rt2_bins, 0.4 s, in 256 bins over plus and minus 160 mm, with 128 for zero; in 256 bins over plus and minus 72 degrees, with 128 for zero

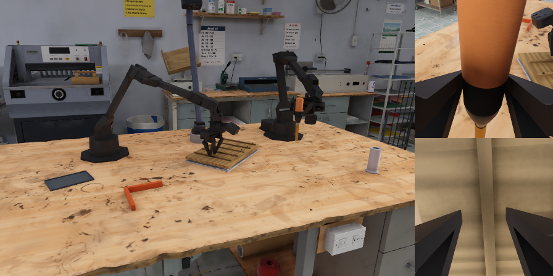R 308 -43 803, 0 0 -100, -62 79 0, 35. L 368 324 957, 47 -82 -31, -87 -50 -1, 30. Camera 1417 -471 1230, -90 33 -29, 34 94 1

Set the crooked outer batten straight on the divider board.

0 152 151 173 138 116 128 17 128 128 128 128 128 128 179
